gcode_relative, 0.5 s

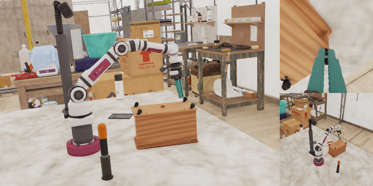R 532 6 206, 9 -12 -99, 80 61 0, 6. Camera -60 -1504 608, 23 95 -22, 96 -25 -8

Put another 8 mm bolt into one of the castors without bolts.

G91 G1 X-0.1 Y-0.3 Z-11.4 A-0.1 B-0.6 C0.0 S0.4
